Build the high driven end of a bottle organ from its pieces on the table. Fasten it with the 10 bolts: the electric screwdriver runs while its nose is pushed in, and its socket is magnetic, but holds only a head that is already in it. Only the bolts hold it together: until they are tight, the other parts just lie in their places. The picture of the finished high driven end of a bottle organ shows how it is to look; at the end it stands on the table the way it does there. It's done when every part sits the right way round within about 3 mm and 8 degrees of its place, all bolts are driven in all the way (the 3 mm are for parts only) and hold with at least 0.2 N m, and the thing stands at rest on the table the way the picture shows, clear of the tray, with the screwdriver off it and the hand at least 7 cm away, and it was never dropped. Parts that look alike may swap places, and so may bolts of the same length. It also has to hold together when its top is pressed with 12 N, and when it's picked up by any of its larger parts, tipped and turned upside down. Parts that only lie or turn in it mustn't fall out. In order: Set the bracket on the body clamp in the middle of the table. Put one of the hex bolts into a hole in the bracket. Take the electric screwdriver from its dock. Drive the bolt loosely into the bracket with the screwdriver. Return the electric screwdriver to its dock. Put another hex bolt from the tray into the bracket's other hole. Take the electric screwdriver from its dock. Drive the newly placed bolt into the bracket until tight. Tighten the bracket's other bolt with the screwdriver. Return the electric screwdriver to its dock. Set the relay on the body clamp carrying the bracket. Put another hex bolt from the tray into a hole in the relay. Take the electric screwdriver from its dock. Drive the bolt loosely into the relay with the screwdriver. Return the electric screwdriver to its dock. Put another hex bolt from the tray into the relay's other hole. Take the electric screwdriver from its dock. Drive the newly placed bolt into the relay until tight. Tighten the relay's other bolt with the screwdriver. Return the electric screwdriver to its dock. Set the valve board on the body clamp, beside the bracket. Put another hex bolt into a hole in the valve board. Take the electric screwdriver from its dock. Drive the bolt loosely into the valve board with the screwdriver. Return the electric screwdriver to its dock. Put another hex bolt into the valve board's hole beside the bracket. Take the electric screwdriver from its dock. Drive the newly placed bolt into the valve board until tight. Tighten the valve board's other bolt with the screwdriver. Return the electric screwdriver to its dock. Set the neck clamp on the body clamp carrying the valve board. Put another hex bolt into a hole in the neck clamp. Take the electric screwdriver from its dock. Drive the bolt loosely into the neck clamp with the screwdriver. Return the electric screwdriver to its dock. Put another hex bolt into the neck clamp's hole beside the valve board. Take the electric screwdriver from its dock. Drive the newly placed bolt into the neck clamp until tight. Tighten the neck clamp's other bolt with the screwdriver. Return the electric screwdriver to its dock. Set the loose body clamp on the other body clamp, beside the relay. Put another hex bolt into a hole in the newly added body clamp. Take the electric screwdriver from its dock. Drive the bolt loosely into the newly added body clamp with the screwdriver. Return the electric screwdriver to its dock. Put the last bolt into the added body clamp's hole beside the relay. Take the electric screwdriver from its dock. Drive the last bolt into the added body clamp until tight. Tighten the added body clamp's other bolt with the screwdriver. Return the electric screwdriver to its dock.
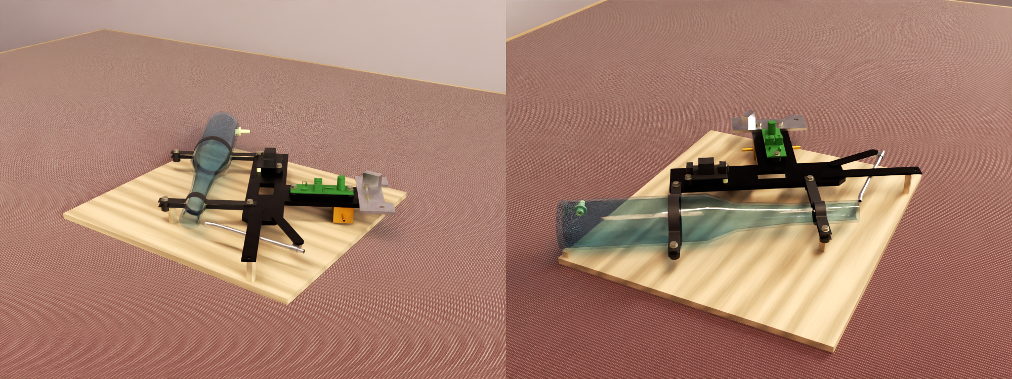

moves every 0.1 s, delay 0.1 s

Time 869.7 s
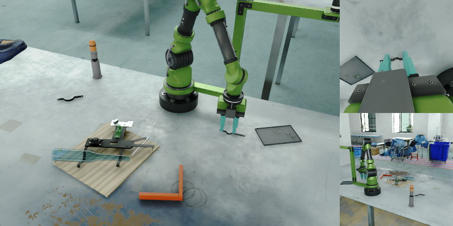C537 R556687471499600500402499522033e526571512

R504503503
hold
hold
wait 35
R500501500500500500496
R500507502e500502494
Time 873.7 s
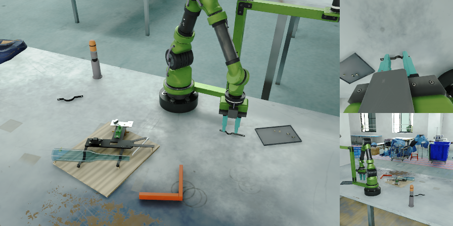C537 R558688473500600500402500519033e527571512

R500514504500501500494
R499517503500501500504
R500516501
R500515501
R501513501
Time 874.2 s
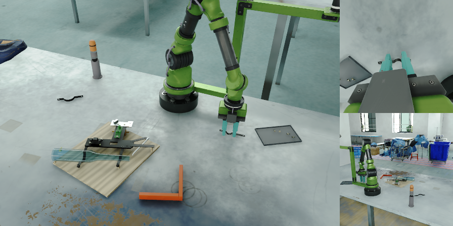C537 R558695474500600500402500520027e529573507

R501508500
hold
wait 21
R500500499
R501499501
R501497502
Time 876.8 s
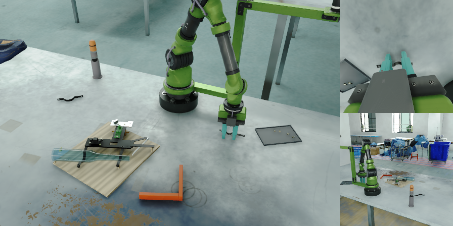C537 R559698475500600500402500520027e531575504

R501496504
R501497504
R501498505
R501498505
R501498505
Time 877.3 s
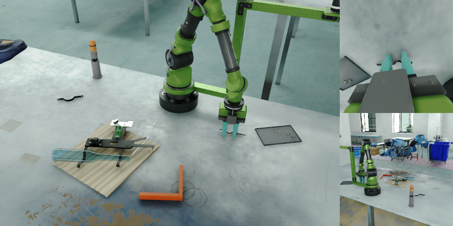C537 R559697476500600500402500520027e530574506

R501498505
R501499505
R501500504500501500500
hold
hold
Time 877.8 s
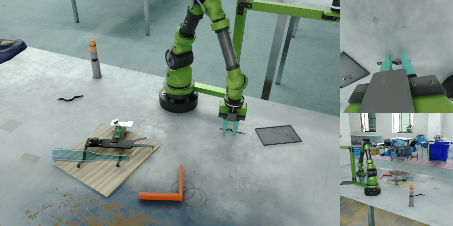C537 R560696479500600500402500521027e530573508

R500500500
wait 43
R500498500
R500490500e490496505
R502483497500497500503
R510485489500489500500
R518492482500480500497
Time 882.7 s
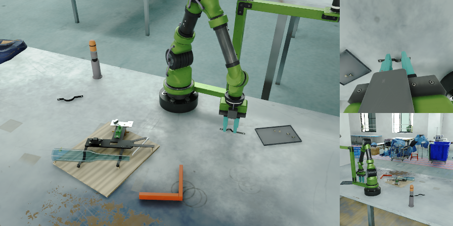C537 R560692479500600500402500519027e527572510

R524498478500470500500
R524501479500463500492
R519502487500460500500
R511501496500460500491
R501501506499460500500
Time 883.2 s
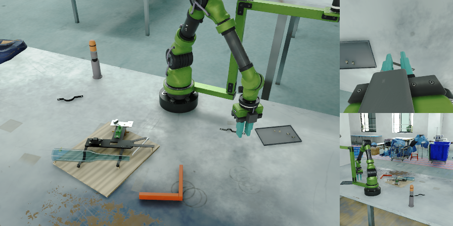C537 R571691470500600501407500464022e530576502

R493501514499461500500
R485502521500463500500
R481502526500467500500
R482503525500475500500
R485505520501482500500
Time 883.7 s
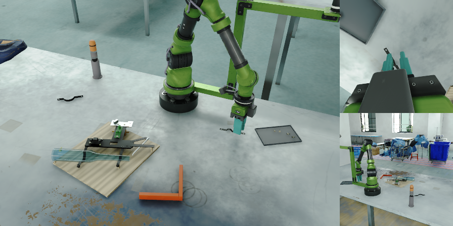C537 R567692476500600500447500415021e525574504

R490508513501489500500
R494509508500494500500
R498510504500497500500
R499509502
R500506501
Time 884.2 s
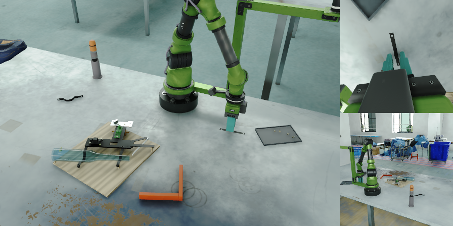C537 R561696484500600500470500405021e524573505

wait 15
R500500500500500500487
hold
hold
hold
hold
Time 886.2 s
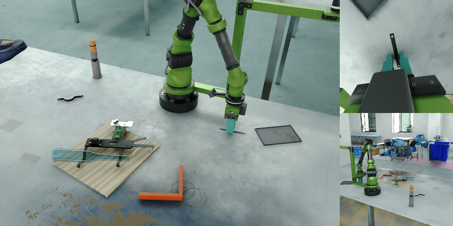C537 R561697484500600500470500405020e525574504

hold
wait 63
R499495500
R499486500
R496481497500505500500
R492484492500515500500
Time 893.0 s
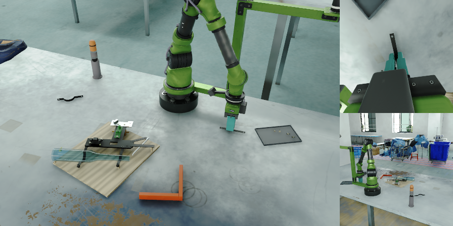C537 R561694484500600500470500405009e523573506

R486487487500526500500
R481489482500535500500
R477491480500540500500
R475493479501541500500
R473493480501541500500
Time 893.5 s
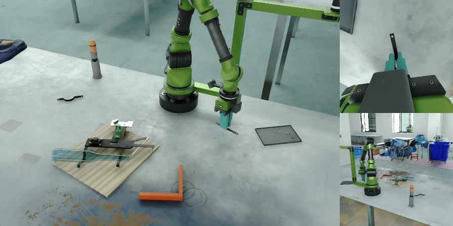C537 R553687477500600500428500431009e519570513

R471493480500541501500
R471494480500541501500
R472496480500541500500
R473497482500541500500
R472497482500541500500
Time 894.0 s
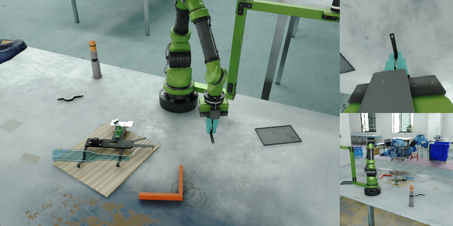C537 R540684467500600501400500493009e516570513

R470497482500541500500
R468496483500541501500
R467496484500541501500
R466497484499541500500
R466497485499541500500
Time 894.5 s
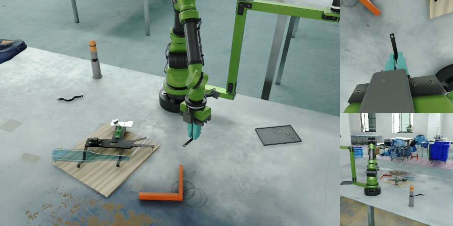C537 R522682456500600501429500570009e513570511

R466495485500541500500
R465495486500541500500
R464497487500541500500
R463498488500541501500
R463500489500541501500
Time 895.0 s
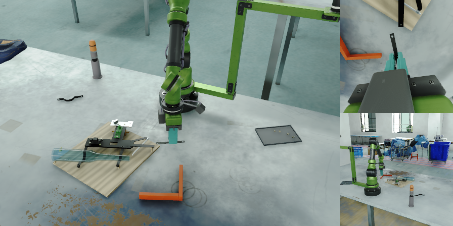C537 R506680449501600500490500600009e511572506

R463501490500541500500
R462501491500541500500
R462501492499541500500
R462502493499541501500
R462502494500541501500
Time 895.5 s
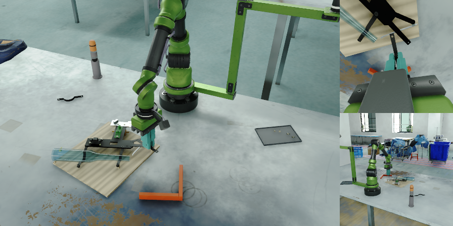C537 R484681442500600500568500573009e507575499

R463503495500540500500
R467504497499537500500
R472504498499531500500e491508490
R478503499500524500500
R484502499500517500500
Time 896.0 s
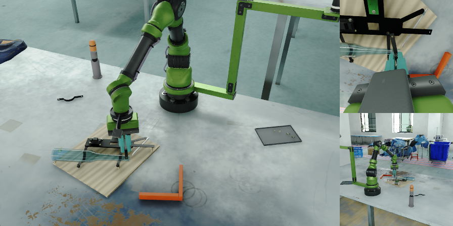C537 R465682440500600499599500512009e503580491

R490501499500511501500
hold
R499500500
hold
hold
hold
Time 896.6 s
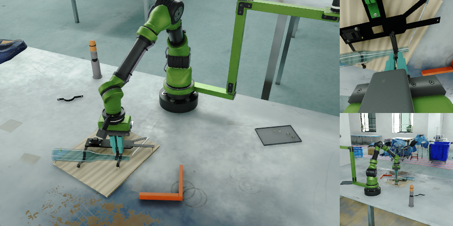C537 R461683439499600500600501494009e502581489

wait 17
R500502500
R500507500
R501512501
R501512501
R500509501
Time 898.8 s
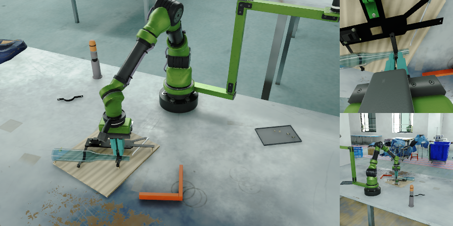C537 R461686440499600500600501494009e502582488

R500505501
hold
hold
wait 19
R500501500
R500503500
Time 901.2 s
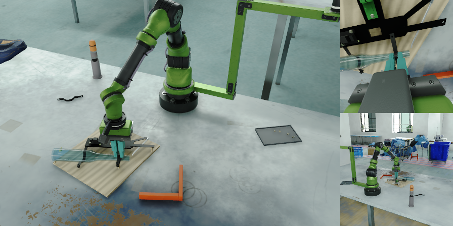C537 R461688440499600500600501494009e502583487

R500504500
R500503500
hold
R500502500500500500505
R500501500
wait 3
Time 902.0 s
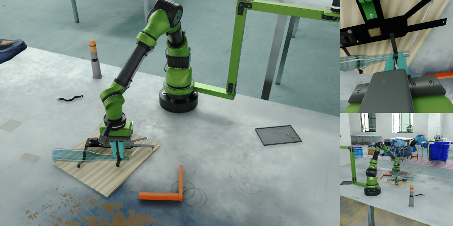C537 R461689440500600500600500494014e502583487

hold
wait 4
Re507503495
hold
hold
hold
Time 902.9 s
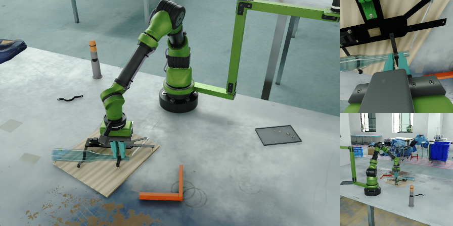C537 R461689440500600500600500494014e503584485

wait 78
R499500500
R500493500
R500484500
R504481501500499500500
R510485502500497500500
R523493504500493501500
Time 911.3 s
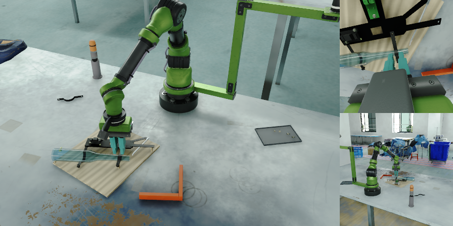C537 R462684440499600500600501494014e504582488

R536500507500488502500
R544503510500485503500
R547503512501484503503
R549502513501484503500
R550502512501484502500
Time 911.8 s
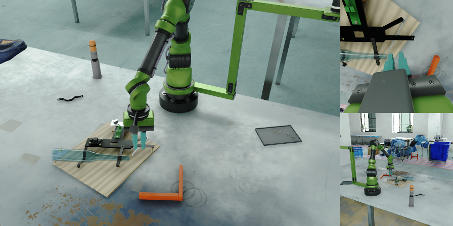C537 R480683445495600499599505516014e513576497

R549502510501484502496
R548502509501485503500
R548502511502485503500
R549501512502484503500
R550501513502484503500
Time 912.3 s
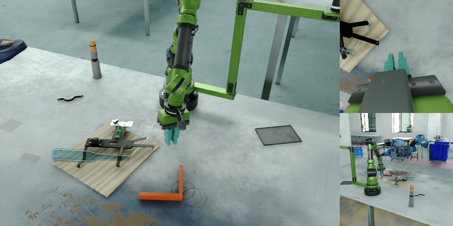C537 R506684451490599499589509544014e520572507

R550501513502484502500e505498508
R550502513502484502500
R549502512502485503500e504501499
R550501512502485503500
R549500512503485503500e507503494
